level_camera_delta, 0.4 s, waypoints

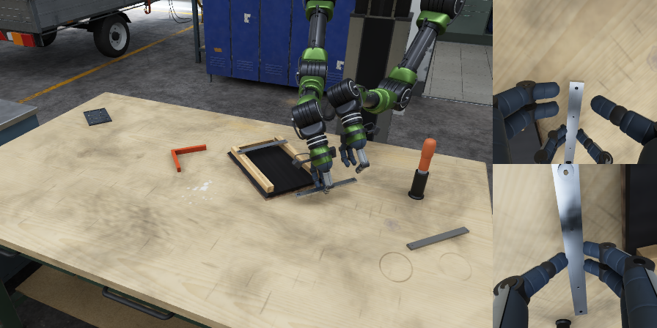R 236 717 1012, 19 98 5, -26 0 97, 14, tips 0 -15 143, 12 16 145, -12 16 146. L 331 673 1045, 13 99 -5, 24 -8 -97, 32, tips 0 25 129, 12 -24 131, -12 -24 131. Base. Camera 764, 0 53 85, 100 0 0

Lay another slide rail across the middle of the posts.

R483457512500498501486t500517493i500485494m500484493 L500500500500500500501t500500500i500500500m500500500 B500500500
